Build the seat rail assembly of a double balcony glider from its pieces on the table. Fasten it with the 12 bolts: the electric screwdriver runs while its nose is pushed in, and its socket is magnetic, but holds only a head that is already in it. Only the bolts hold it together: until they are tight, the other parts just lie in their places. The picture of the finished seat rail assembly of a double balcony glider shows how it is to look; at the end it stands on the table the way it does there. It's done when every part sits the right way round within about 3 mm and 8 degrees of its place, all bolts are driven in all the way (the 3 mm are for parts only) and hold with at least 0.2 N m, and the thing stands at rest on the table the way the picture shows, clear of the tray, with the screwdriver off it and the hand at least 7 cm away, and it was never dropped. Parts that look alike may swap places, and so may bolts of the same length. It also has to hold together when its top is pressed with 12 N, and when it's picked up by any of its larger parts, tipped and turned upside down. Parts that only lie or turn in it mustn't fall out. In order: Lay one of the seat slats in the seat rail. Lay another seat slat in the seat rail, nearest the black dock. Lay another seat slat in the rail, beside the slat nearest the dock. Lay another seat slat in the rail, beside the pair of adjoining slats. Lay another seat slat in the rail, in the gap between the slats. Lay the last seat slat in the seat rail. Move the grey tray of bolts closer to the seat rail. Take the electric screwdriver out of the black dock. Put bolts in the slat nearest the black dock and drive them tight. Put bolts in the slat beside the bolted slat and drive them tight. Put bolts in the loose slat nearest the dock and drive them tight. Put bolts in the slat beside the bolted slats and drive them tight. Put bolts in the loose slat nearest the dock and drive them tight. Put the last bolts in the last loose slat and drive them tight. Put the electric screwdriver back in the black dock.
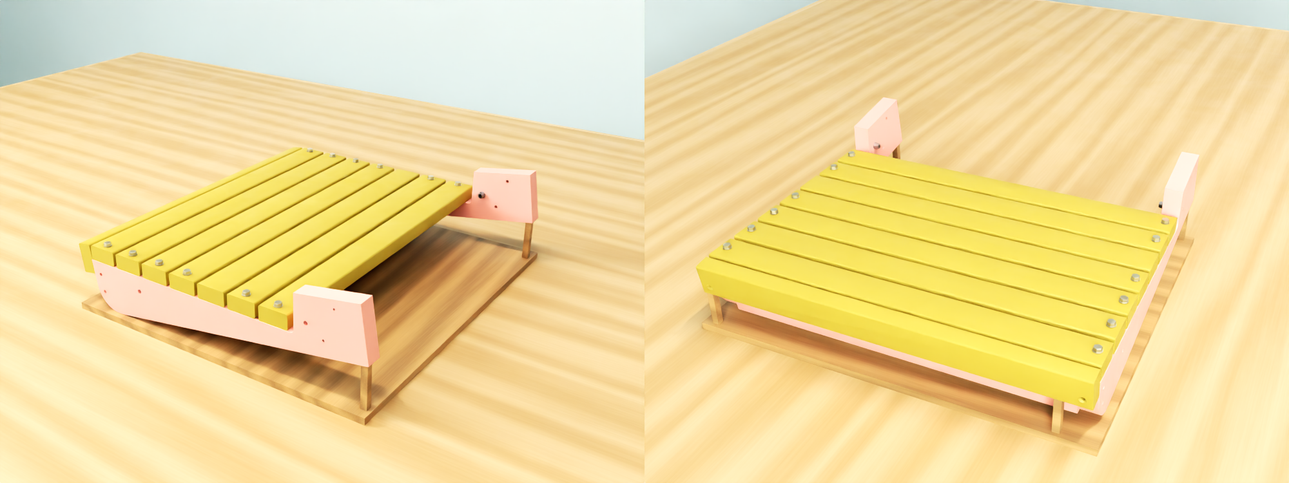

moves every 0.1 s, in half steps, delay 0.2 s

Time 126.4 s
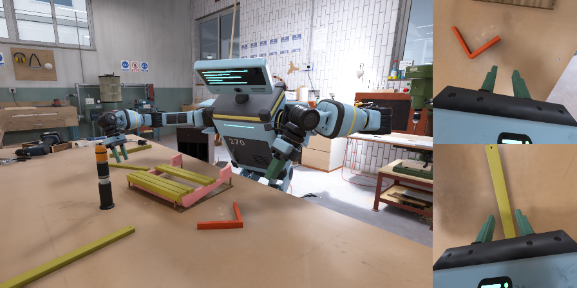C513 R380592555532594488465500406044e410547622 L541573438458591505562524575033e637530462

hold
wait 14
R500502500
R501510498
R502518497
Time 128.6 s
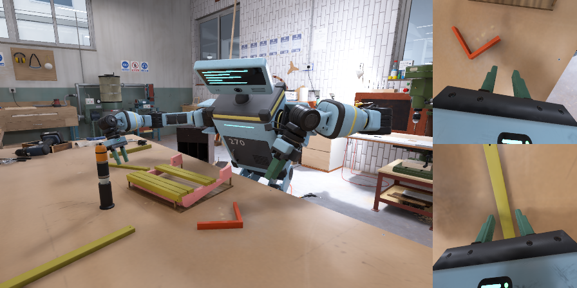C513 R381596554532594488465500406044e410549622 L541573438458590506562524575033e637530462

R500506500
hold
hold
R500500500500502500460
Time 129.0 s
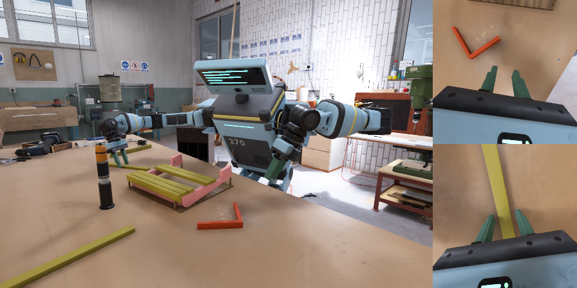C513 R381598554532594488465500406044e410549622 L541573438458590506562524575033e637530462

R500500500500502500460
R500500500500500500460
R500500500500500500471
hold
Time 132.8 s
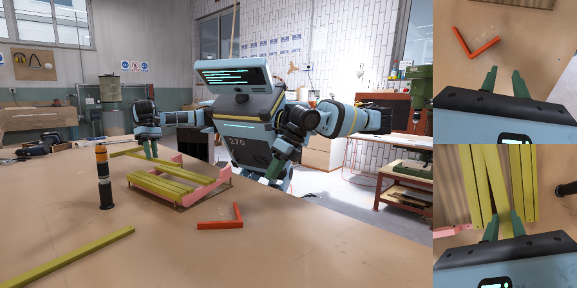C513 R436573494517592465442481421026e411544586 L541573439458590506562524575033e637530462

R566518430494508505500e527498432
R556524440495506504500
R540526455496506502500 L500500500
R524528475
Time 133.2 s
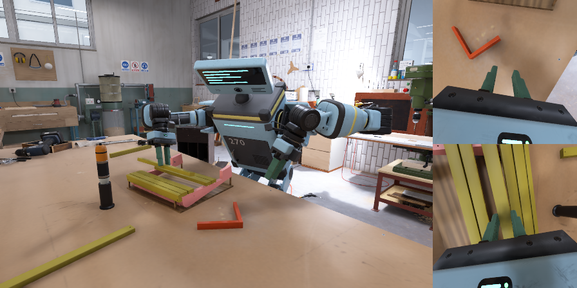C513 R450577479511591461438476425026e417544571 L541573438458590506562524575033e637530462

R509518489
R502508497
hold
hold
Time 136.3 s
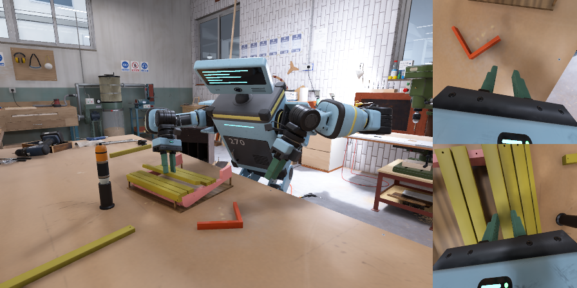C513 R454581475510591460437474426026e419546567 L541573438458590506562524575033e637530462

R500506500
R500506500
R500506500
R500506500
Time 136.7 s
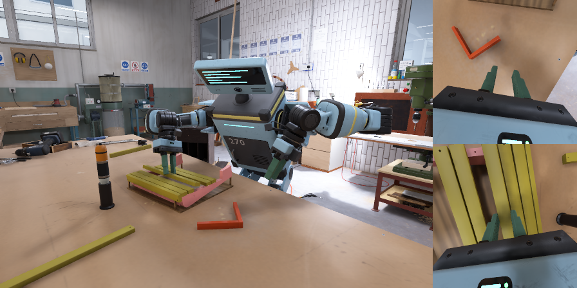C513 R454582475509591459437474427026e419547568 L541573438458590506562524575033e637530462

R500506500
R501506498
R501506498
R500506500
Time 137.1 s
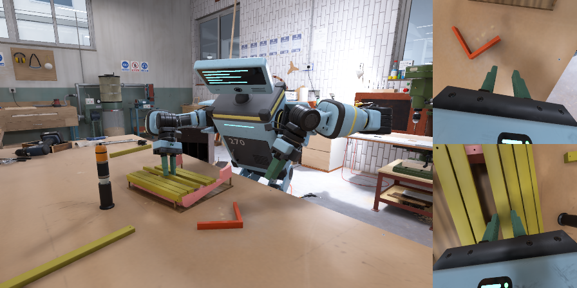C513 R454584475509591459437474427026e419548568 L541573438458590506562524575033e637530462

R500504500
R500504500
R500504500
R499504502
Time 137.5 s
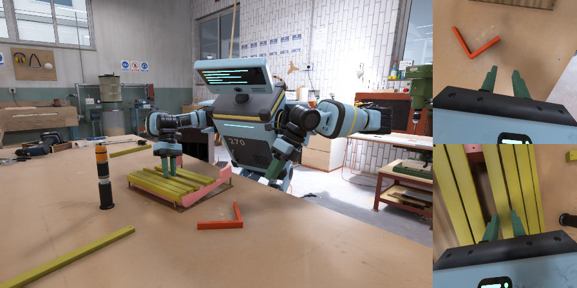C513 R454585475510591459437474427026e419548568 L541573438458590506562524575033e637530462

R500500500500500500500
hold
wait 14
R500500500500500500515
R500500500500500500507
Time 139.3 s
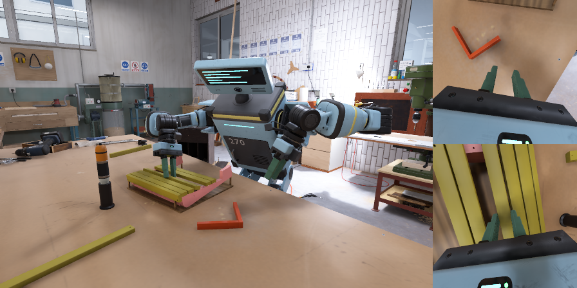C513 R454585475510591459437474427026e419549568 L541573438458590506562524575033e637530462

hold
hold
hold
hold
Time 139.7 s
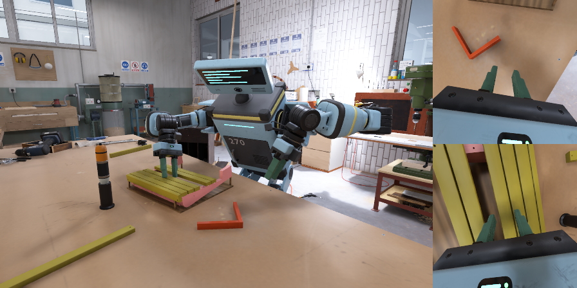C513 R454585475510591459437474427035e419549568 L541573438458590506562524575033e637530462

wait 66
R502490501
R500476503502500501511
R494466518502504501500
R482464539503510500500
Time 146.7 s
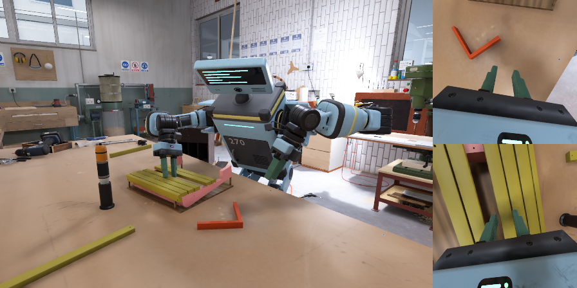C513 R454584475510591459437474427033e419547568 L541573438458590506562524575033e637530462

R469470564504516498500
R458480584506522495500
R454486596506524495500
R451488603508526496500
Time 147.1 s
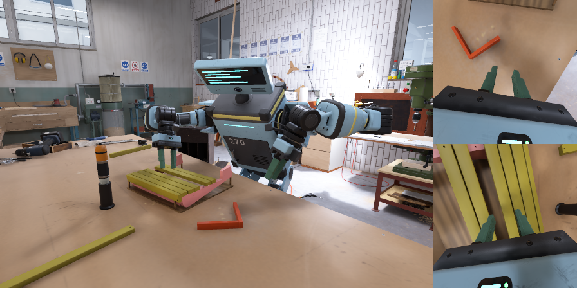C513 R449577485507592460430476433044e414544578 L541573438457590506562524575033e637530462

R451490603508526496500
R451494601508526496500e483490598
R452494602509524494500
R451492603509524494500
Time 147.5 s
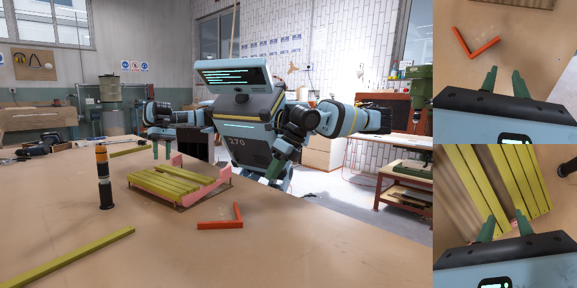C513 R439575507502593464418481446044e409543599 L541573438457590506562524575033e637530462

R449492602508526496500
R446496600508526496500
R447498598509526494500
R451498601506526495500
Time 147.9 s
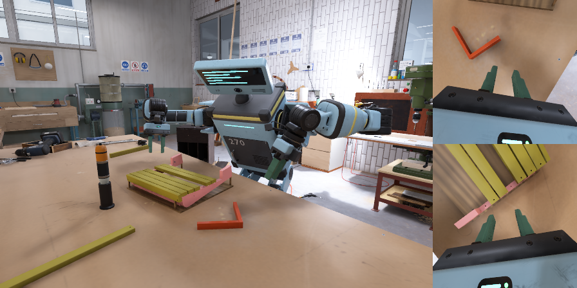C513 R428573529499595469408487462044e409542621 L541573438457590506562524575033e637531462

R454500603508526496500
R456506600508524496500
R457508598508524496500
R459504600508526496500
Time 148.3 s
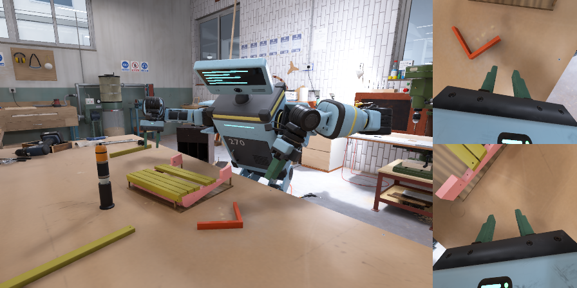C513 R417573551497597475402492480044e416541642 L541573438457590506562524575033e637531462

R457502603508526496500
R455504602508526496500
R453506600508526496500
R455506599508524496500e547496554
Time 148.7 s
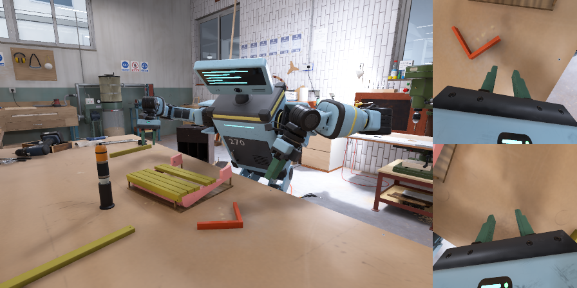C513 R407574573495598480400495499044e426538660 L541573438457590506562524575033e637531462

R453506600508524496500
R450508598506526495500
R451510601508526496500e536496532
R448510604508526496500
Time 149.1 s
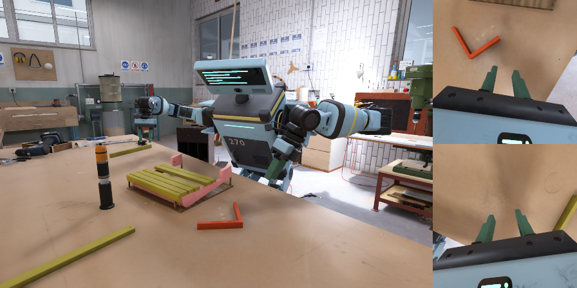C513 R397575595496599486402498518044e436537670 L541573438457590506562524575033e637531462

R451514603508524496500
R457520603508524496500
R459522600508524496500e523498515
R459526597508524496500
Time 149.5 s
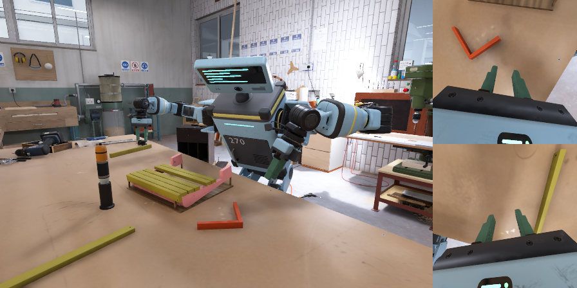C513 R386578618497600493407500536044e443535676 L541573438457590506562524575033e637530462

R459532590507524498500
R463536578506520499500
R473538558506514499500e498504499
R484538533504510498500
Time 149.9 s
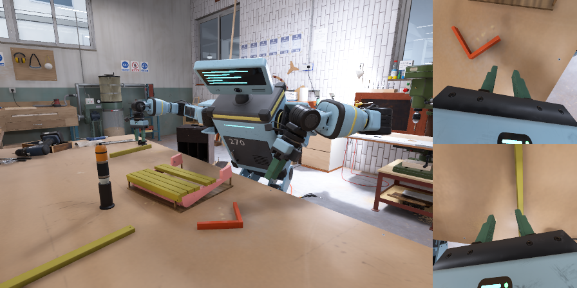C513 R377585638499600497415501552044e445535677 L541573438457590506562524575033e637530462

R493530515
hold
hold
hold
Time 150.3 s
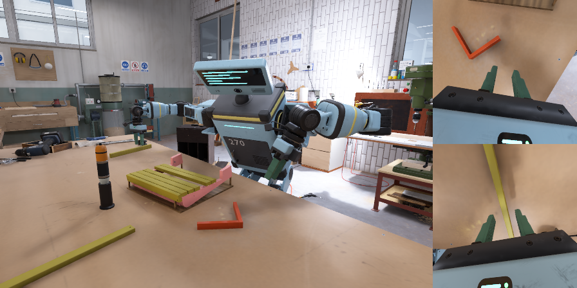C513 R374592645501600500418501557044e445536677 L541573438458590506562524575033e637531462

hold
hold
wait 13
R500504500
R500514500
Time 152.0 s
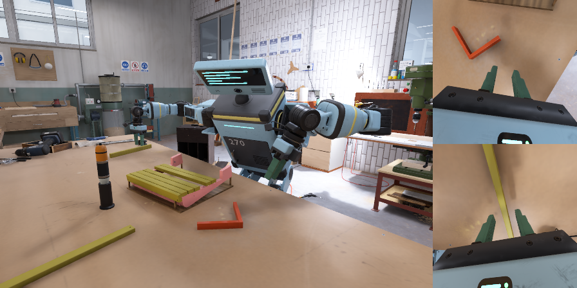C513 R375592645500600500418501557044e445536677 L541573438458590506562524575033e637531462

R498524499
R498526499502500501500
R500524500
R502518501
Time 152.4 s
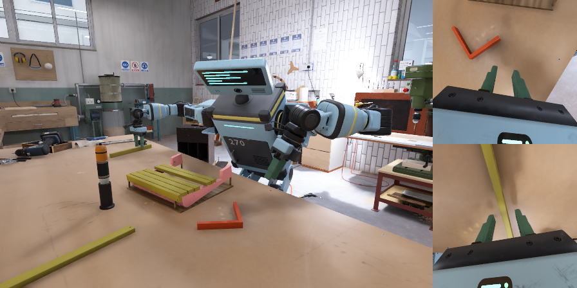C513 R374596645500600500418500557044e444536676 L541573438458590506562524575033e637531462

R502512501
hold
R500502500
R500500500499500502460
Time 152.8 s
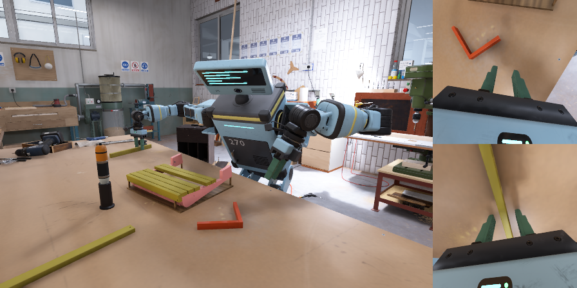C513 R375599645500600500418500557044e445536676 L541573438458590506562524575033e637531462

R500500500499500502460
R500500500500500500462
hold
hold
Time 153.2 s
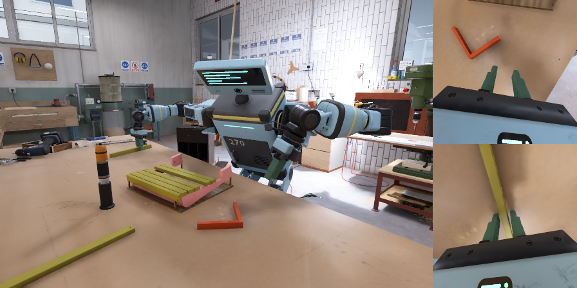C513 R375599645499600500418499557013e445536677 L541573438458590506562524575033e637531462

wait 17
R500494500
R501478498e500504503
R504454491497496500500
R513430477493490502500
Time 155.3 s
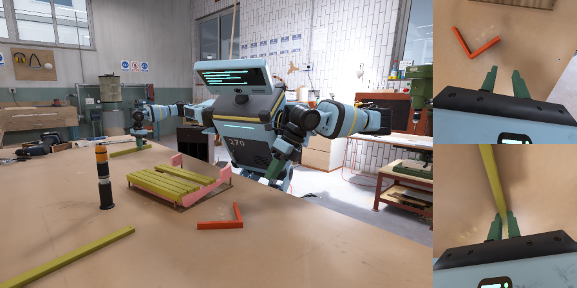C513 R375597645500600500418500557013e445536677 L541573438458590506562524575033e637530462

R522422461490482503500
R528422441488476506500e508504503
R532434426485470506500
R537448422484468505500
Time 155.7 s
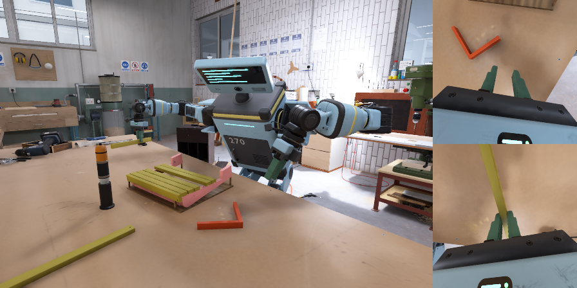C513 R379581636497600494411500546013e447535678 L541573438457590506562524575033e637530462

R537460422481468505500
R538468418481466505500e494512498
R535470418482466507500 L496500502500502500500
R532472419482466507500 L486496509500508503500
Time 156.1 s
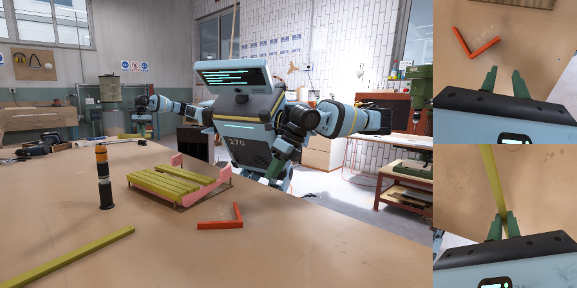C513 R387571619496598480403501523013e447537678 L542573438458590506562524575033e637531462

R531476423484468505500 L473490519499514504500
R533480424484468505500 L457484530500522507500
R536484424481468505500e483512489 L444482537500530507511
R538486424481468505500 L436480541500534510500
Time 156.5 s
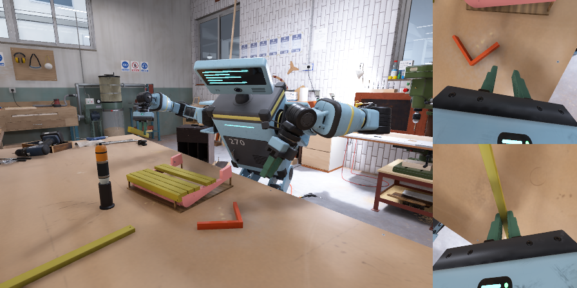C513 R394566602498595468400497498013e443538676 L536571442456589510569527568033e633529460

R538486424482466507500 L430478545499536512500
R543488424482466507500 L433478544500534510500
R543486424481468505500 L434476543500534510500
R542488426482468504500e473506477 L436476544499536512500
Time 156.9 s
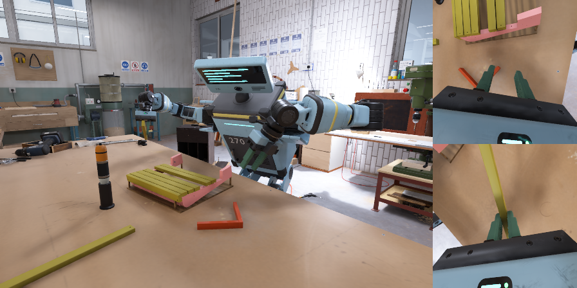C513 R403563586503590456404491474013e439539672 L521566452454586521582532548044e622525455

R539492426484468505500 L438478545499536512500e440486487
R539492426482468507500 L435476549500534510500
R542492426482468507500 L433476552500534510500
R543496424482468507500 L434476550500536510500
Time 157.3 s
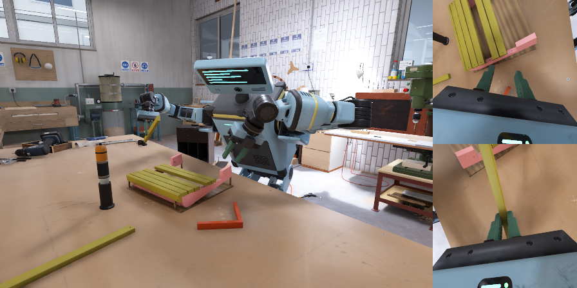C513 R412561569511584447414482453013e432541666 L507561462454583533589539525044e608523452

R542500422482466507500 L435478549500536510500
R540496422482466504500 L433478547499534512500e423492499
R537496425482468504500 L433478547499534512500
R536498427482468507500 L435478549500534510500
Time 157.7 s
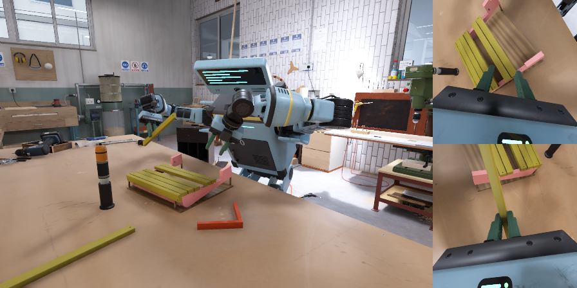C513 R421561552522577441429471436013e425539658 L492556472459580545589546500044e592522450

R538500428482468507500 L438482548500534510500
R541498430484468505500 L436480547499534512500
R542498432484468505500 L437480550499536512500e412498523
R542498429482468507500e471502435 L438482551500536510500
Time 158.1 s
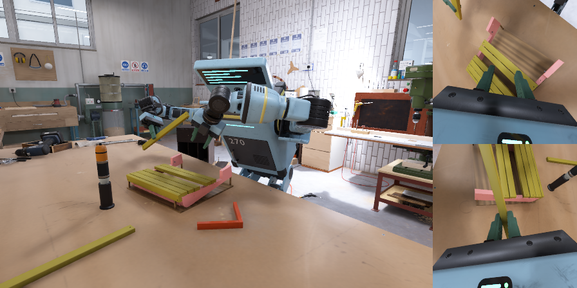C513 R430561537534571438448460425013e417539645 L478552483466577554582552477044e573523452

R541500430482468507500 L440486552498534509500
R538500431482468507500 L440484555499534512500
R537506432484468505500 L443494557500532510500
R531502436485472503500e484506429 L447492555498528509500
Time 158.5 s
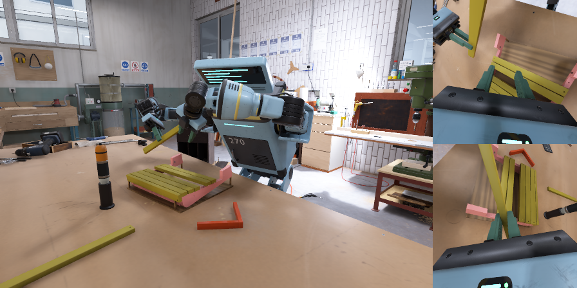C513 R439561521545565440470448420013e411540630 L465548494476575561569558456044e554522460

R529502446488478503500 L459498550500524507500
R522500464490484503500 L475504539499516504500
R516498479493490502500 L488506529499508504500
R506500492 L496506515
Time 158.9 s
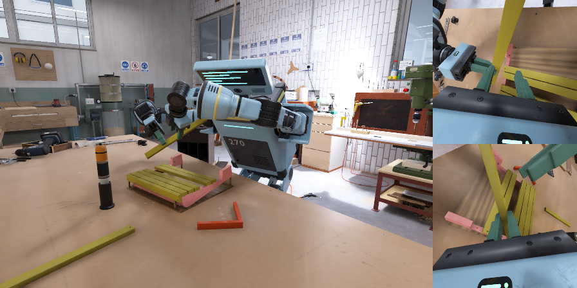C513 R445561510554561443486439422013e409542617 L456548505484575565557561444044e540524468

R501500498
hold
hold
R500500500
hold
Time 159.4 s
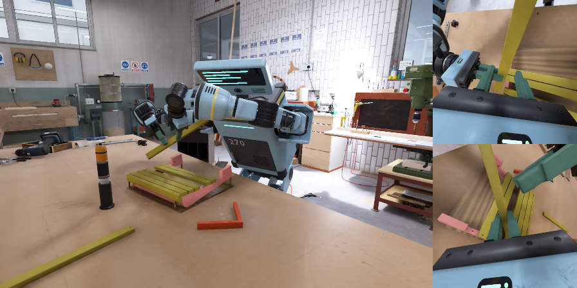C513 R446561509555561443487438422013e409542616 L456549506484574565556561444044e540524468

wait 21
L500506507
L502514517
L504518521500502500500
L504516521
L502512517
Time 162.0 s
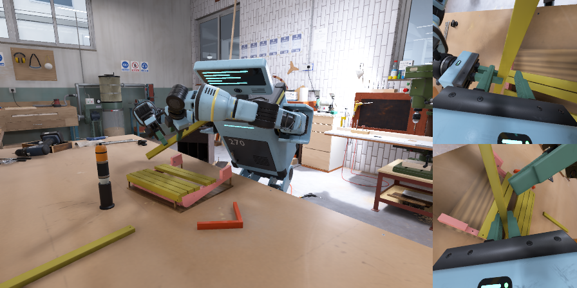C513 R446561509555561443487438422013e409542616 L456551509484575565555561443044e540525468

L501510511499500502500
hold
hold
L500500500500500500460
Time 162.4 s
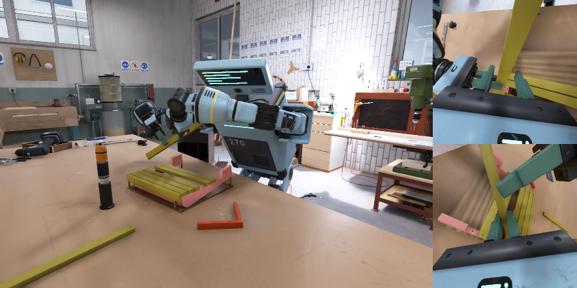C513 R446561509555561443487438422013e409542616 L456553512484575564555561443044e541526467

L500500500500500500460
L500500500500500500465
hold
hold
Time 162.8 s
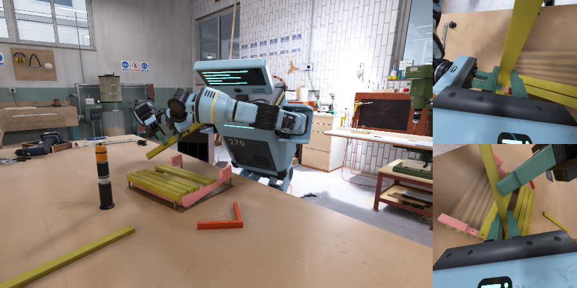C513 R446561509555561443487438422013e409542616 L456553512484575564554561443026e541526467

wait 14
R500500500500500500522
hold
hold
hold
hold
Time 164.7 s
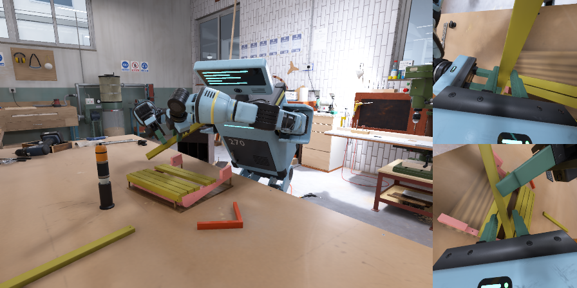C513 R446561509555561443487438422035e409542616 L456553512484575564555561443026e541526467

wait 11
R498498503
R490488513
R476476525
R454470540
R436470554
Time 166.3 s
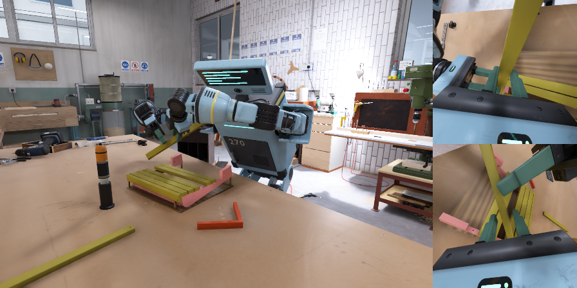C513 R444560511555561443487439422035e409541618 L456553512484575564555561443026e541526467

R423482564e511494554
R422496566
R427502562
R441506553
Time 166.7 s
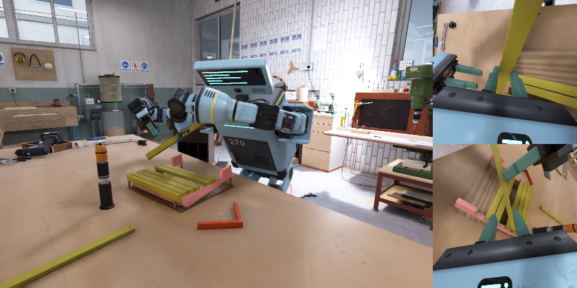C513 R430555523554561442487438422035e411540629 L456553512484575564555561443026e541525467

R458504538
R472502524
R486500512
hold
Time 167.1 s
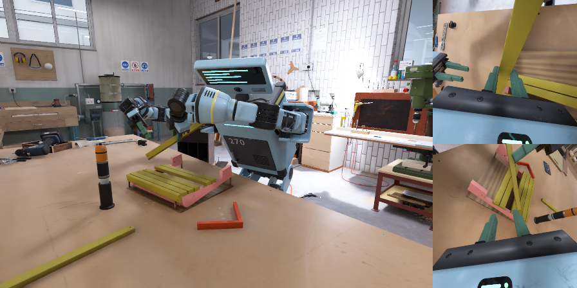C513 R418556533555561443487438422035e413541635 L456553512484575564555561443026e541526467

hold
hold
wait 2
B500502497
B499505491
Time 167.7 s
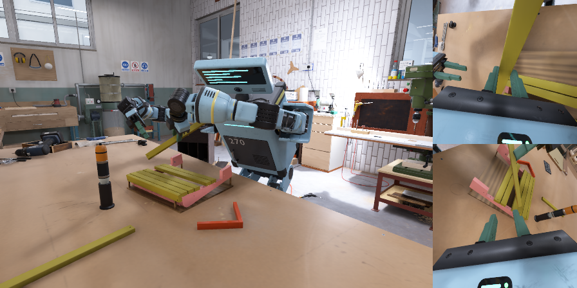C513 R417556534555561443487438422035e413541635 L456553512484575564555561443026e541526467

B498509483
B496513475
B496517468
B495521461
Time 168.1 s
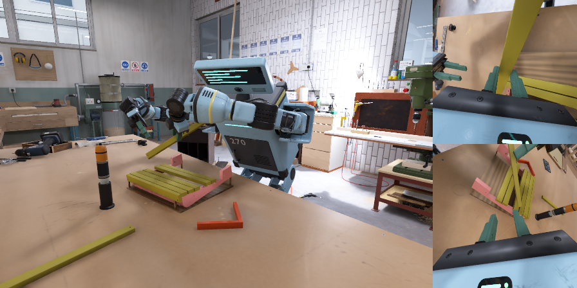C513 R418556539552561440483439423035e419541640 L456553515487575565552561440026e538526467

B495524455
B494527449
B494530444
B493533439
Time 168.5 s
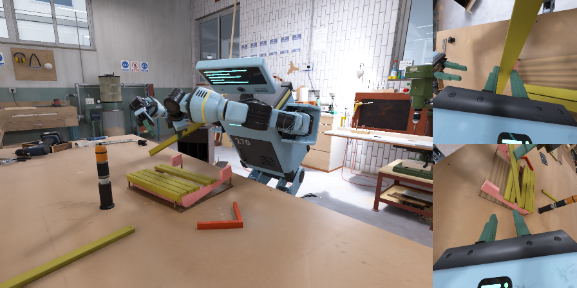C513 R422556553543561434473438426035e436541654 L457553524496575566543561434026e532526465

B493535435
B493536432
B493537429
B493538428
